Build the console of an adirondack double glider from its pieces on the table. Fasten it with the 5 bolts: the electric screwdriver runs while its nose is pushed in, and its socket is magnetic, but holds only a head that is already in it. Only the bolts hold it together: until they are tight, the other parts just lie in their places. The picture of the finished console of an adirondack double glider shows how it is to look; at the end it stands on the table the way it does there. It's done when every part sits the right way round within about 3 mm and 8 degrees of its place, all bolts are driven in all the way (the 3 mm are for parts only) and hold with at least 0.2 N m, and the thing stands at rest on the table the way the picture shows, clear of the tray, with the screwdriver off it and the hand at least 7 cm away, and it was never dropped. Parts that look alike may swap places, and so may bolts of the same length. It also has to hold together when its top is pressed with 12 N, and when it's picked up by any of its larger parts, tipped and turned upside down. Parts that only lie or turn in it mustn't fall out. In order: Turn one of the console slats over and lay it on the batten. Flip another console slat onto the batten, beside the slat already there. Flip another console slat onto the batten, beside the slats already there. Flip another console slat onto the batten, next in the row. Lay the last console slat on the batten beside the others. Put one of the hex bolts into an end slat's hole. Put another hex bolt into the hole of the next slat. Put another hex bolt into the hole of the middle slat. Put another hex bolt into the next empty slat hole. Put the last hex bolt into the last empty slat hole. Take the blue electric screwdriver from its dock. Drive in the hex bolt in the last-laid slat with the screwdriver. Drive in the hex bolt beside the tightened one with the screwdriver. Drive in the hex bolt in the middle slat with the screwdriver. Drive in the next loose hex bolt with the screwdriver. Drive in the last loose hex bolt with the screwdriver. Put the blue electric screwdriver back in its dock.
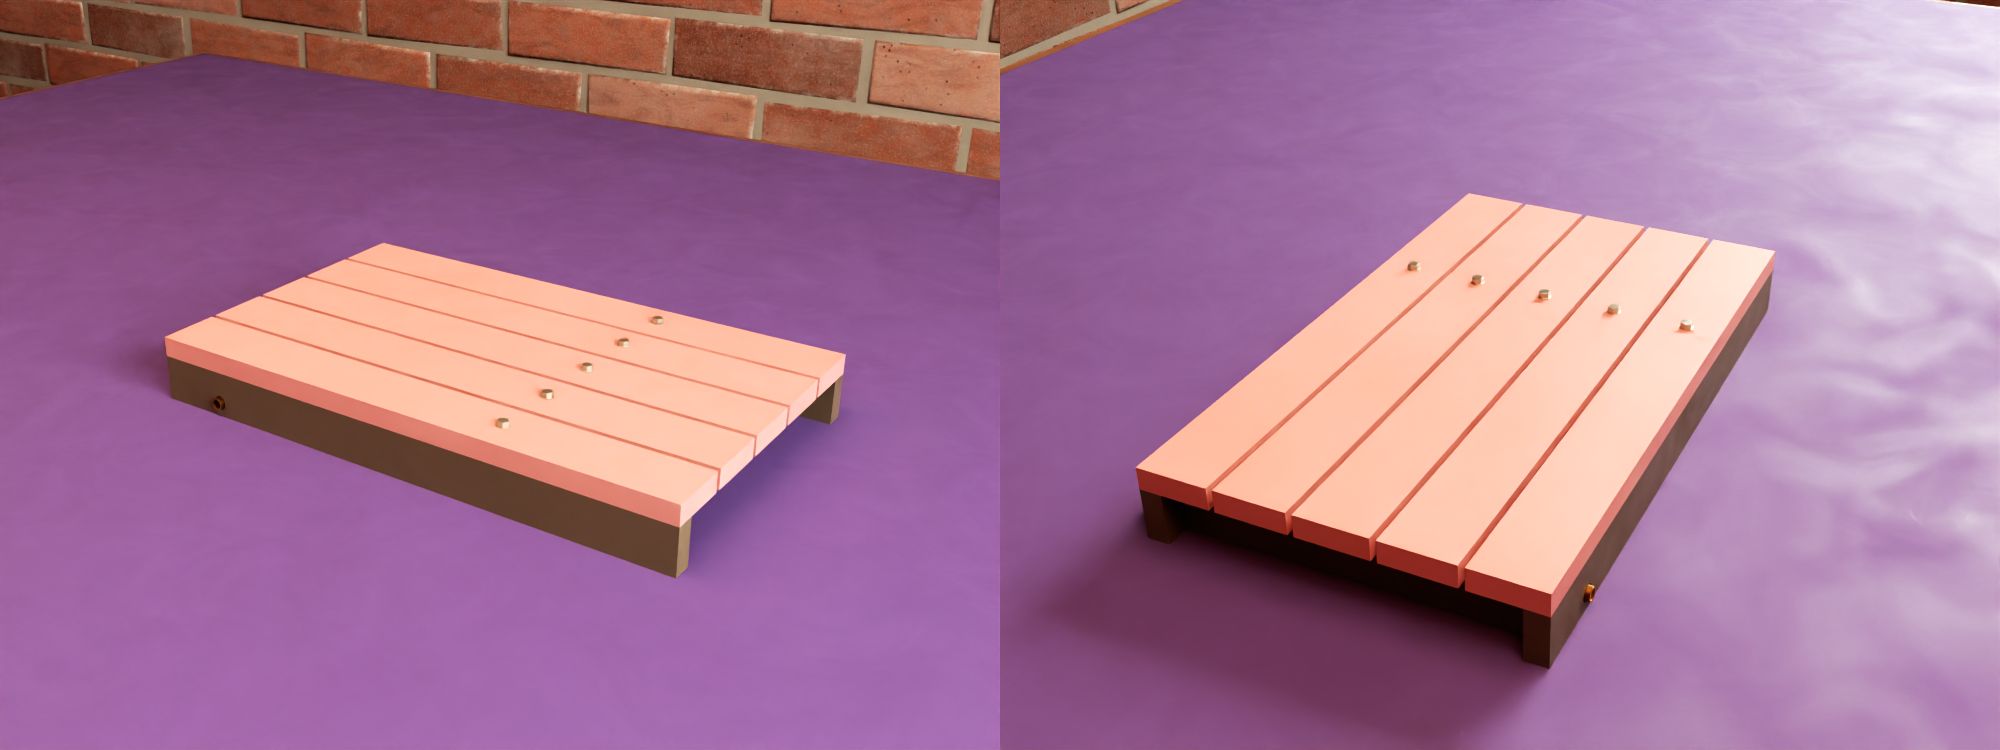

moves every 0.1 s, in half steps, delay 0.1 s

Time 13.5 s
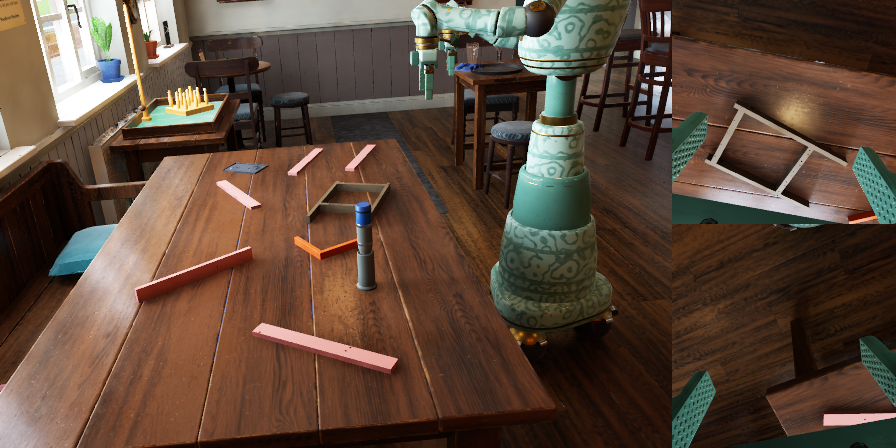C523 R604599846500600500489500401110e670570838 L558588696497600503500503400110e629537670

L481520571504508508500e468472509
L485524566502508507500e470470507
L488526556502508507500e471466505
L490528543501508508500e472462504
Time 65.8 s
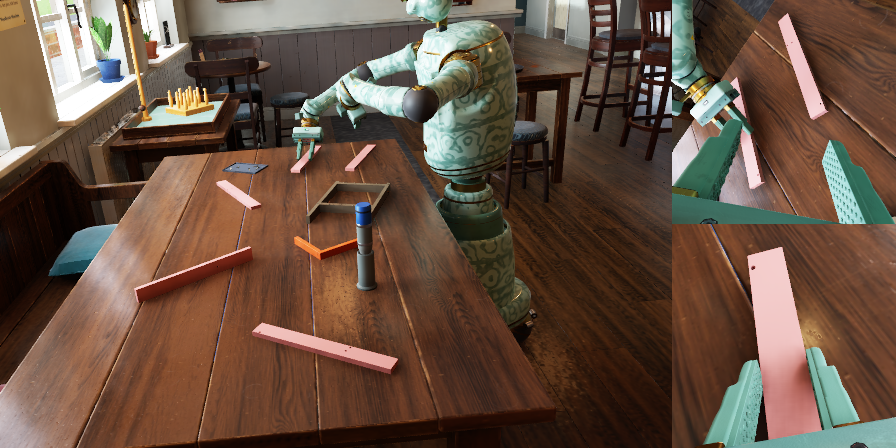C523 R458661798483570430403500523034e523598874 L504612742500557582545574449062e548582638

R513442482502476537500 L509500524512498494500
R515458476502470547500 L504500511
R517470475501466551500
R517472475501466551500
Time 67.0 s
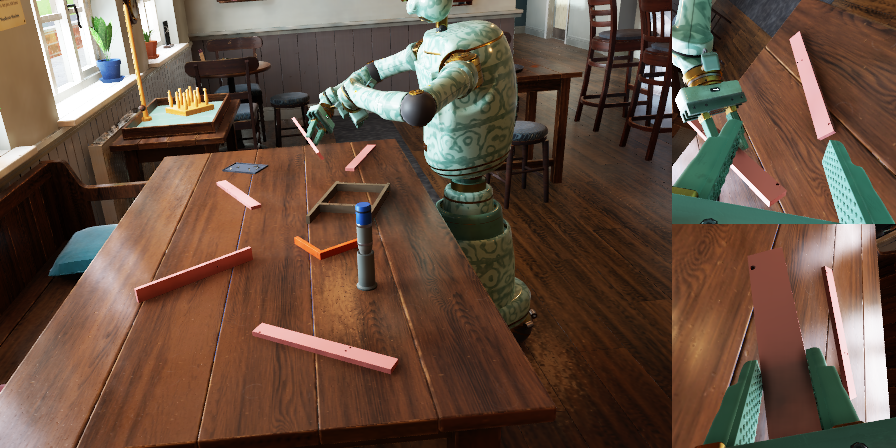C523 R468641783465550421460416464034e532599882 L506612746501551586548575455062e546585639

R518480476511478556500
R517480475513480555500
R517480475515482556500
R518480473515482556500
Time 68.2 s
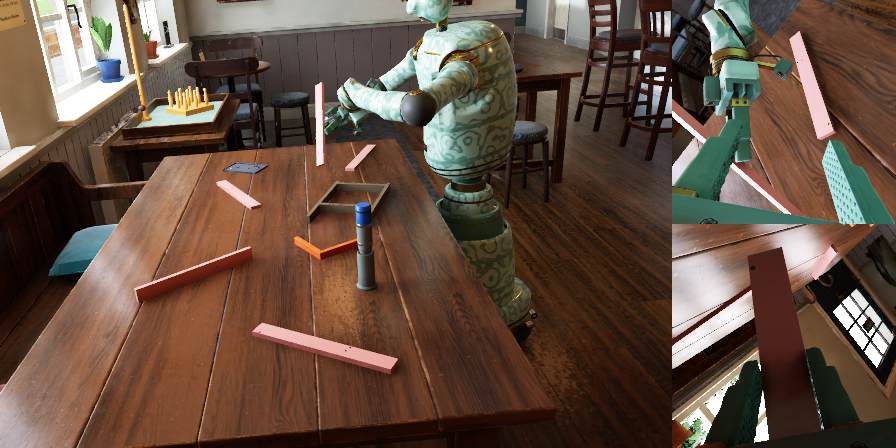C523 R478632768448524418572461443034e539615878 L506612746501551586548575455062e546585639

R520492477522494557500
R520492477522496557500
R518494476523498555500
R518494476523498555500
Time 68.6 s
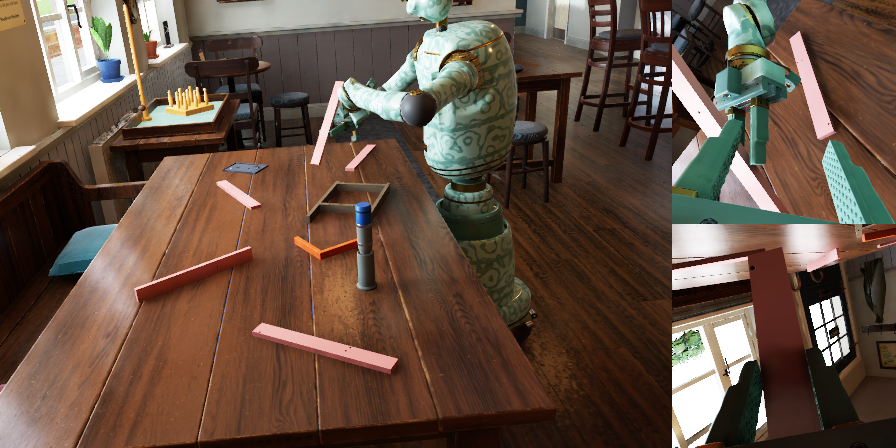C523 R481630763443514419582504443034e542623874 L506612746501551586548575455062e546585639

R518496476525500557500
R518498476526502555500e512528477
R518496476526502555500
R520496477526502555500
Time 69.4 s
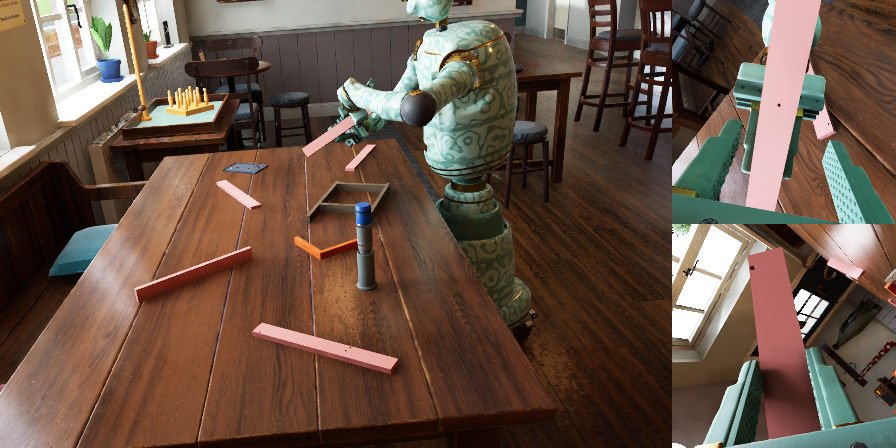C523 R488628754437497423551574456034e548634865 L506612746501551586548575455062e546585639

R503498500502500501500
hold
R500498500500500500500
R500500500
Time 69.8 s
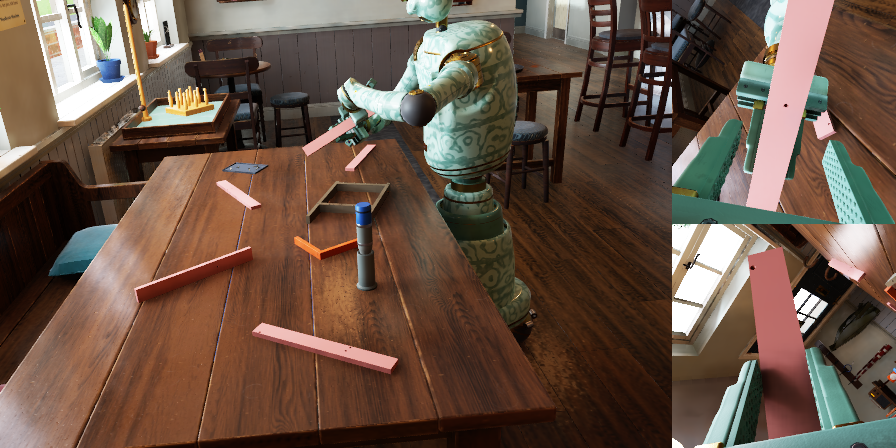C523 R488628754437497423549575456034e548635864 L506612746501551586548575455062e546585639

hold
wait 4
L502500501
L493510512501500498500
L485526526
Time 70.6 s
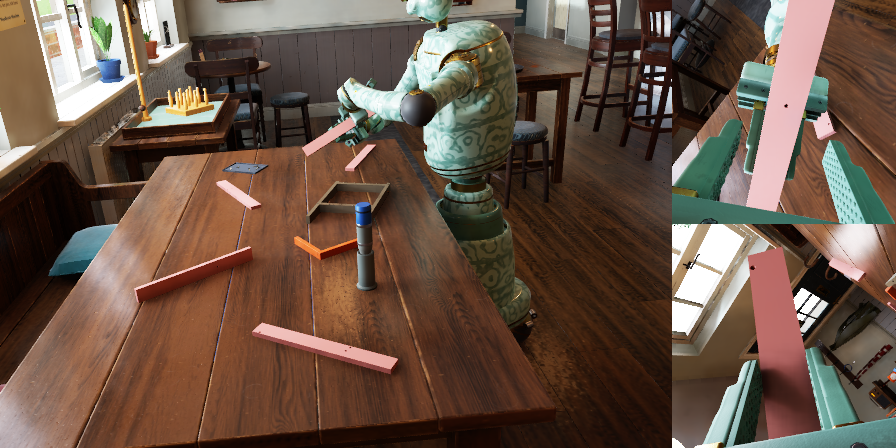C523 R488629754436497423549575456034e548635864 L506612746501551586548575455062e546585639

L479534537501502498500
L483532540503500500500
L492524534503500500500
L498514526
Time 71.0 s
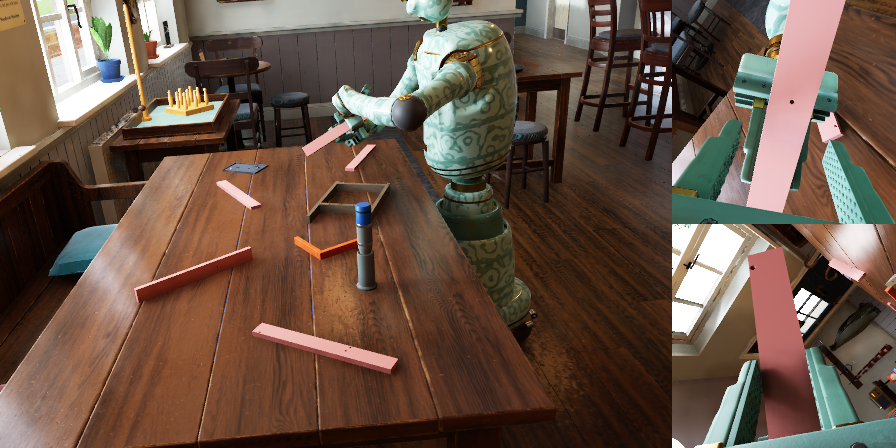C523 R488629754436497423549575456034e548635864 L502619753502550587549575455062e540589644

L500508513
L501502506
hold
hold
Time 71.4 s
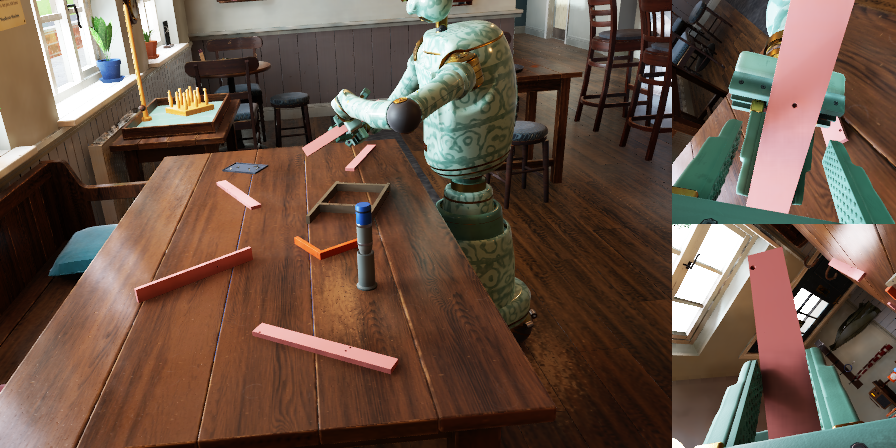C523 R488629754436497423549575456034e548635864 L502621756502549587549575456062e538591646

hold
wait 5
L501500498500500500460
L501500498500500500460
L500498500500500500460
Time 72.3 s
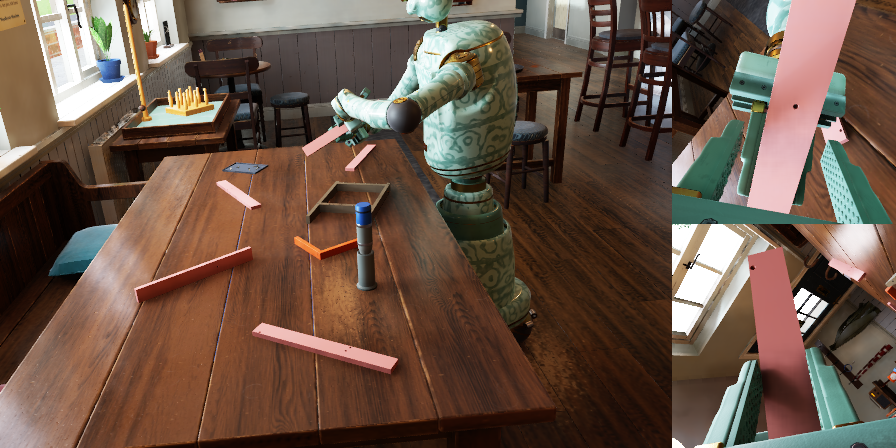C523 R488629754436497423549575456034e548635864 L502621756502549587549575456044e538591646

L500498500500500500490
L502498501500500500490
L502498501500500500490
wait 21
R500498500500500500518
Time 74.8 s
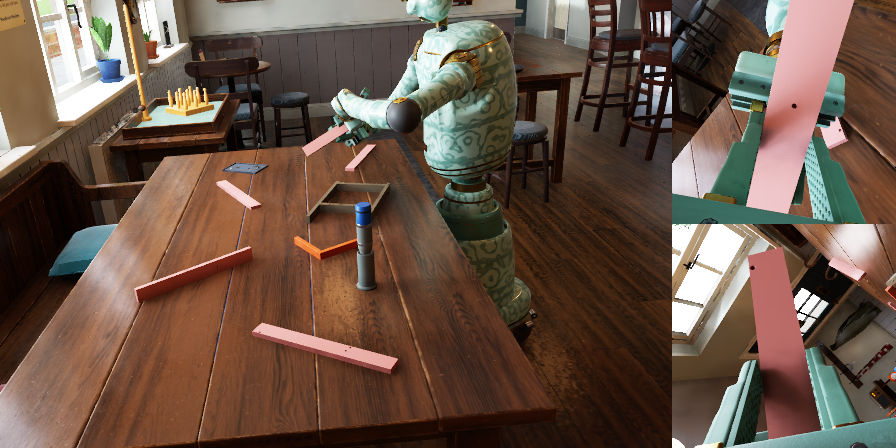C523 R488628754436497423549575456034e548635864 L502621756502550587549575456034e538591646

hold
hold
hold
R502500501
R513500512 L501494488
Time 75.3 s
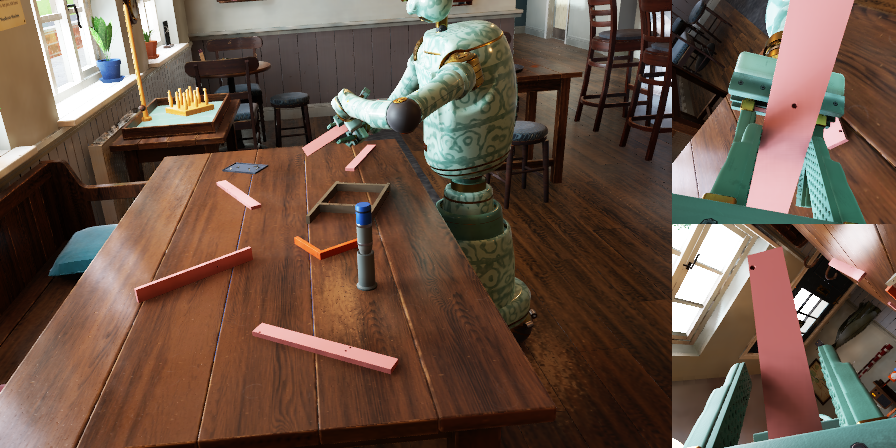C523 R488628754436497423549575456052e548635864 L502621756502549587549575456034e538591646

R525500529 L499488474499500502500
R526498552504502495500 L500492457492508514500
R514494568507504488505 L504506445485520529500
R482488574511504476500e472416574 L504518438480528540500
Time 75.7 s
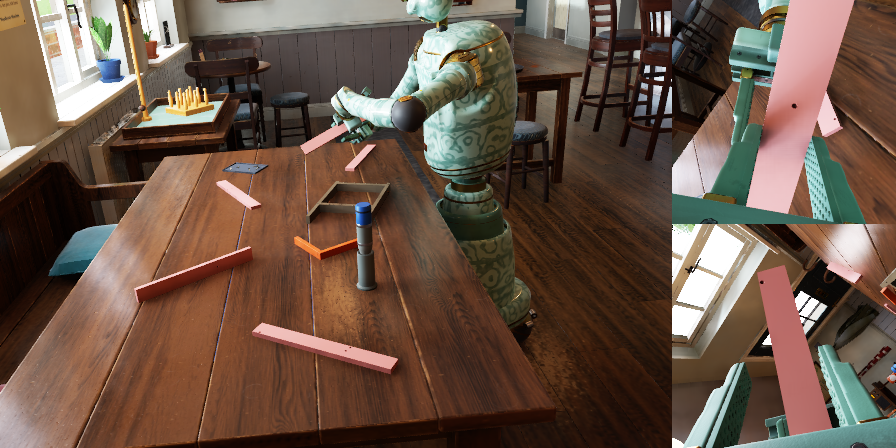C523 R492628762436500423551574457052e552633870 L502620749502553585542577451034e541589644

R451482571517506465500 L505524436476532545500e526484479
R431476571520510460500 L505528436475534546500
R432474574523512457500 L507528438476538545500
R437476580524514455500 L507528438476538542500
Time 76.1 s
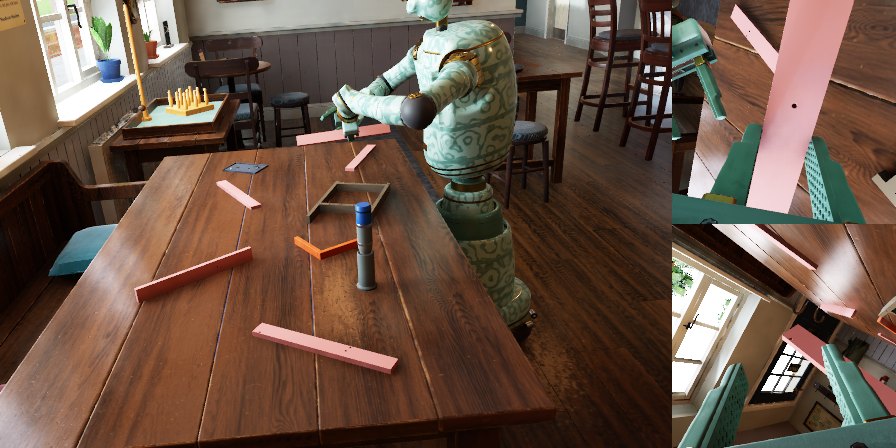C523 R482625777435525429566565462057e543612883 L503625736502567574503574433034e546587639

R440474585525516454505 L504526435475540539500
R450472590525518454500 L504526435475542536500
R460468593526520452500 L504524435475544536500
R473468595527524451500 L505524436475546533500
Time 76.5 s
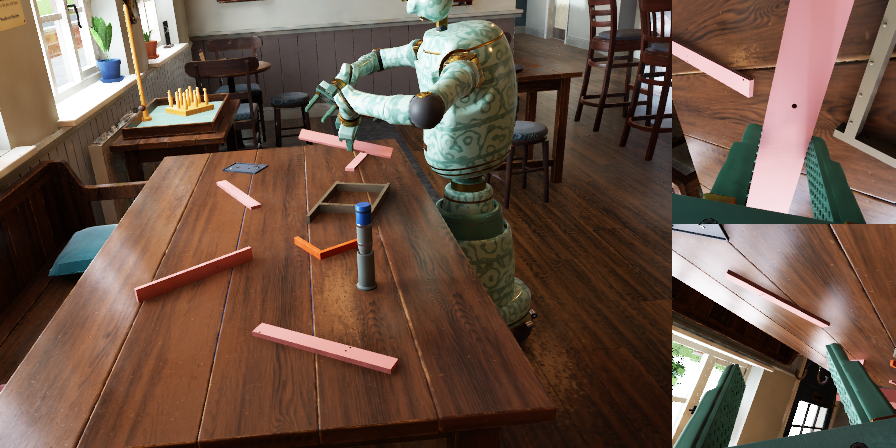C523 R470619796440557444580547463062e538588889 L503631723501579561462557427034e551586636

R486466595529526452500 L507524435474546531500
R498466596529526455500 L505524434475546529500
R508466599531528456500 L504524435477548528500
R518466599533530457500 L504524438475550523500
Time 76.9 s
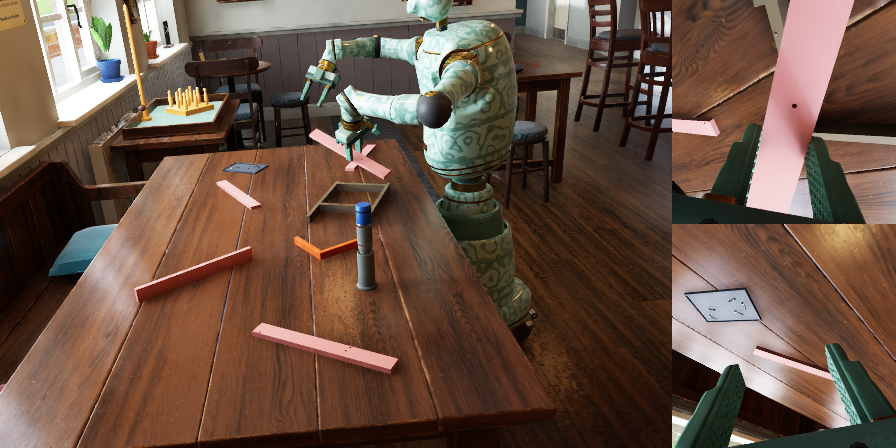C523 R467612816456584468585527454062e537575890 L505636709501589545428532438034e556585634

R526464598533530460500 L504524438473550522500
R526468582530526467500 L505524436474552521500
R519476562524520475500 L507524435477554518500
R511486536515512486500 L505524434476554515500
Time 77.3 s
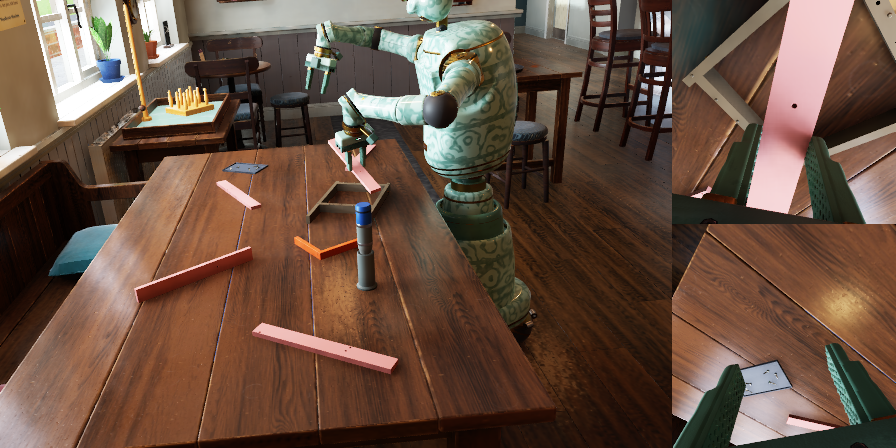C523 R472605835475597493580517443062e536566889 L506642695500596528406510467034e559585632

L505522434475554513500
L505522436474554511500
R500500500501500498500 L505520436474554508500
L505518444478546503500
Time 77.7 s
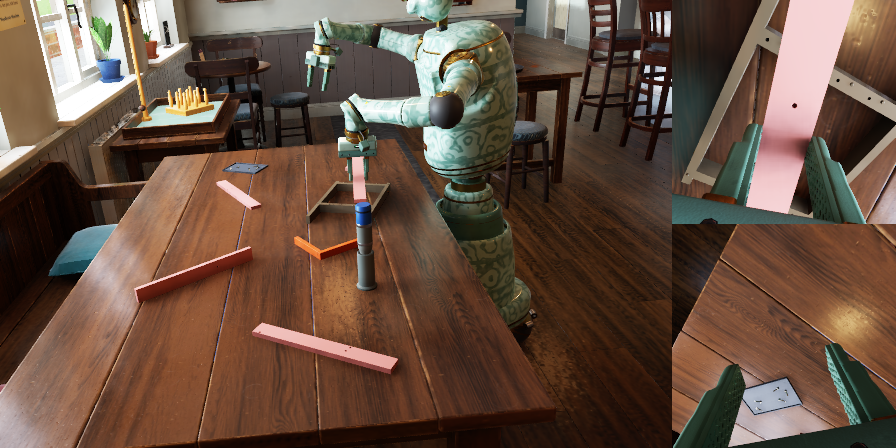C523 R473604838479598499579516441062e535564888 L506647681499599510400499506034e563585631

L505514456483536502500
L504508475489522502500
hold
L500498500500502500500
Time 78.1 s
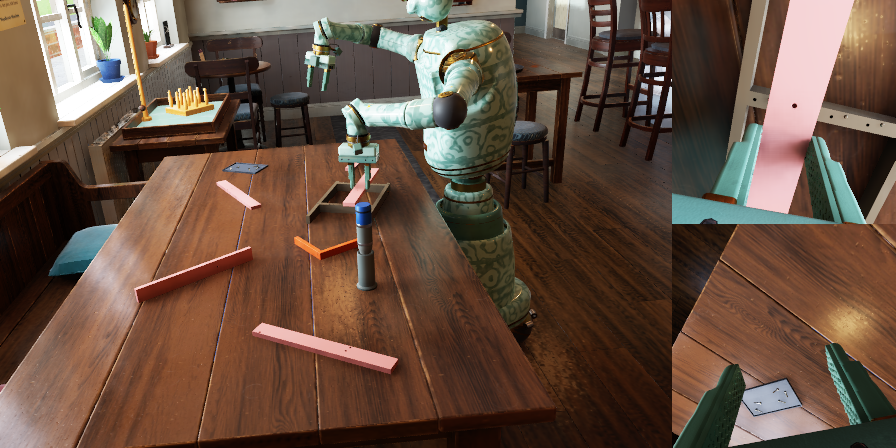C523 R473604838480598499579516441062e535564888 L507649673499600499404499529034e565586630

hold
hold
hold
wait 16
L509504502
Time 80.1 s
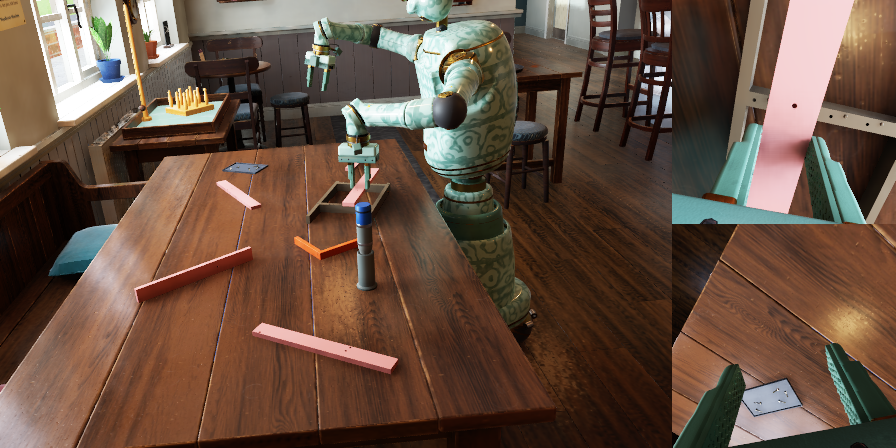C523 R473604838480598499579516441062e535564888 L507649673499600499404499529034e565586630

L522512507
L533520510
L539524512
L533524510
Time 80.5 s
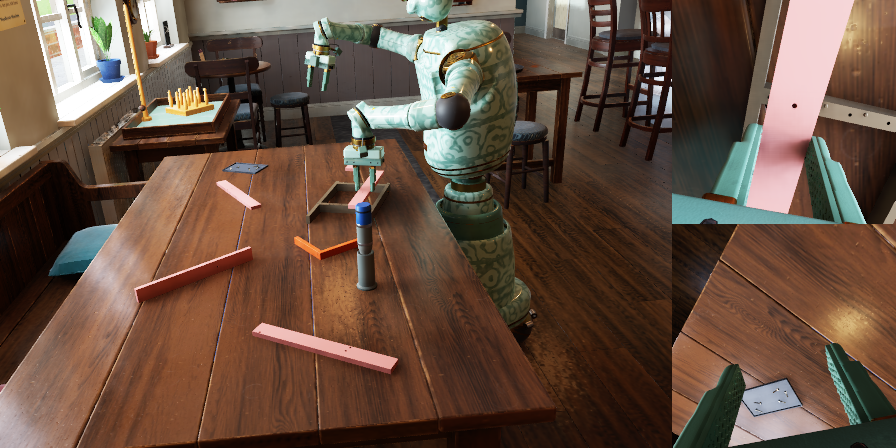C523 R473604838480598499579516441062e535564888 L512653675499600499404499529034e567586630

L522524507
L513520502
L506518502
L501512498
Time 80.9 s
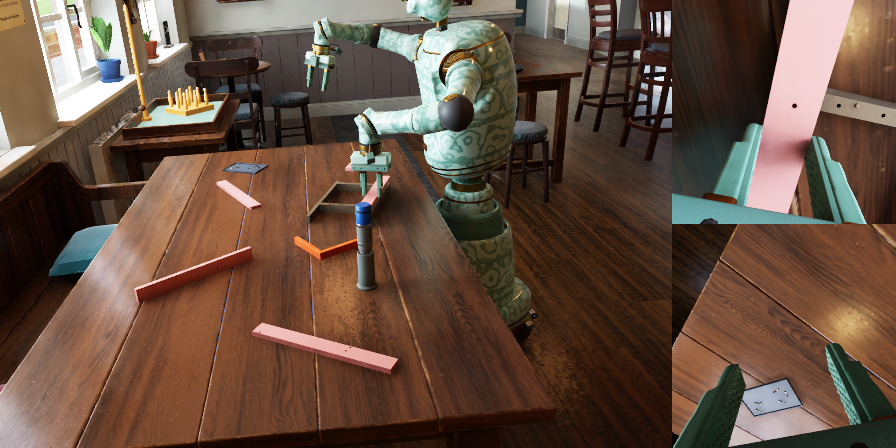C523 R473604838480598499579516441062e535564888 L516658676499600499404499529034e569587629

hold
hold
L502498501
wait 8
L500500500498500499500
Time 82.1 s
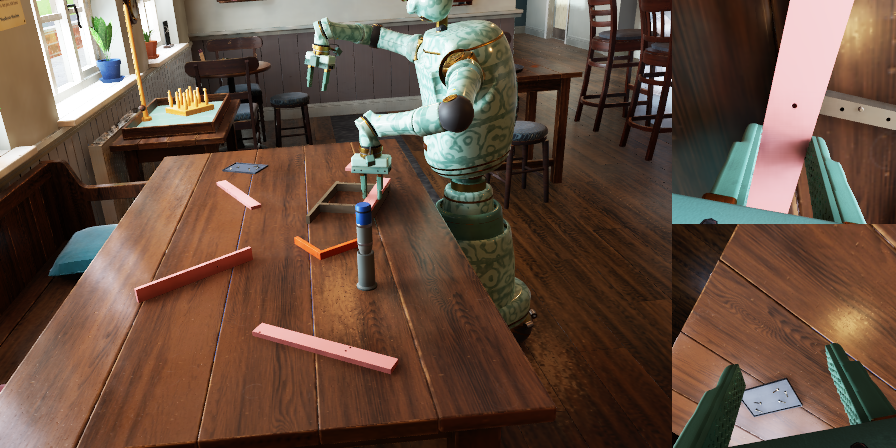C523 R473604838480598499579516441062e535564888 L516659676499600499404499529034e569588630

L499502502
L499504502
L502504501e494496501
Re502494501 L502504501
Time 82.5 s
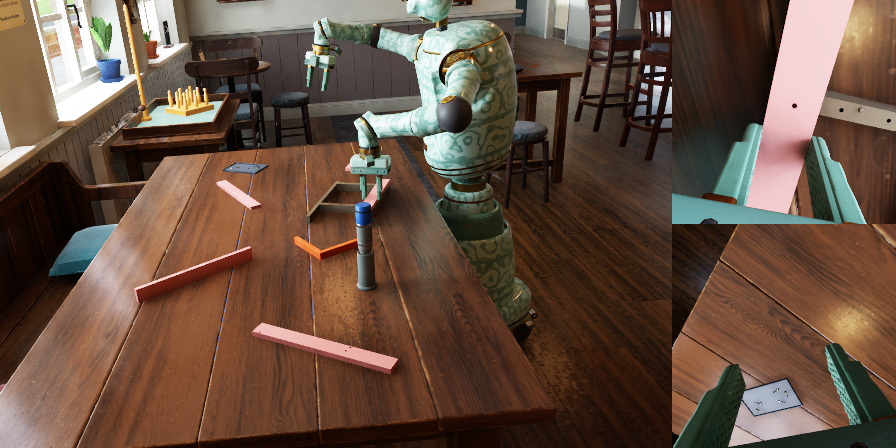C523 R473604838480598499579516441062e535564888 L516660676500600499404500529034e568588630

L500502500
R503498500
R502500501 L500498500
hold
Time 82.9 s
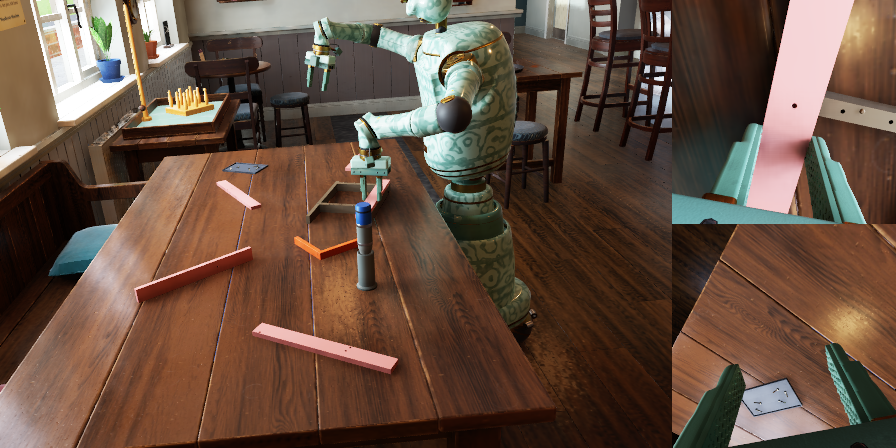C523 R473604838480598499579516441062e535563888 L516660676500600499404500529034e568588630

R500500500
hold
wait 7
L502498501500500500514
L502500501500500500503
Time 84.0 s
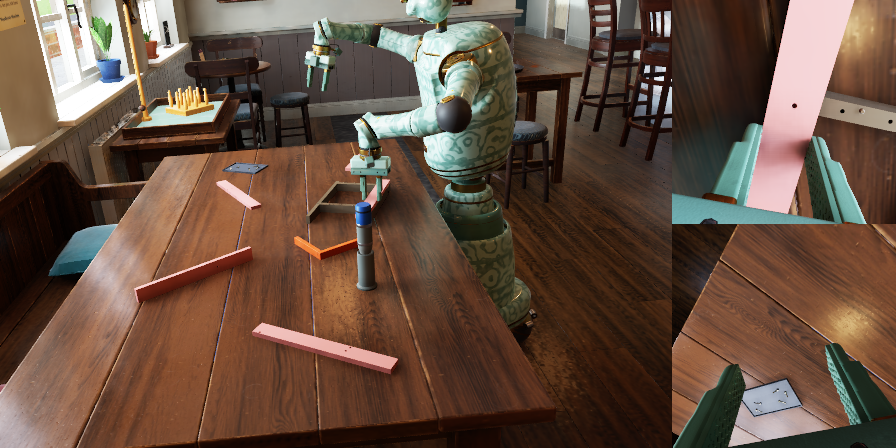C523 R473604838480598499579516441062e535563888 L515660676500600499404500529034e568588630

L502500501500500500508
hold
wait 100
R504504498503500500500 L500492500
R514516488508498496500 L500472500
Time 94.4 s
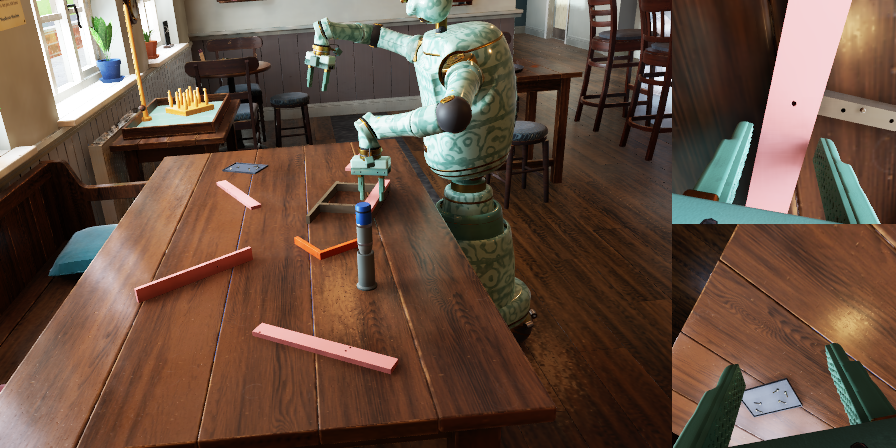C523 R473604838480598499579516441062e535563888 L516660676500600499404500529047e567588630

R527530475516496492500 L496450499
R538546463525492487500 L483432500499500504500
R545556454530490483500 L467420500500500507500
R547560451532492481500 L454414501500498507500
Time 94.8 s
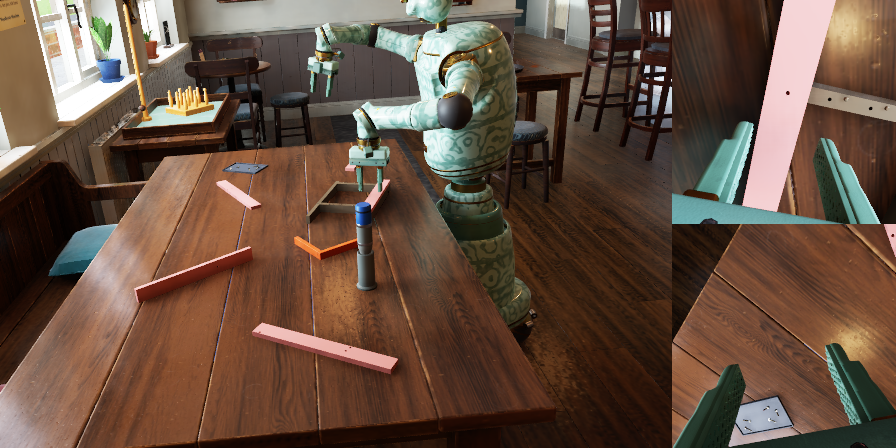C523 R478610834485598509582518445062e531562884 L514651676498600499404499529047e568585629

R549562449533492480500 L444412501500498510500
R550560450531490479500 L439412501499500512500
R550560450530492477500 L439412504499500512500
R550558450530492477500 L439412504500500510500
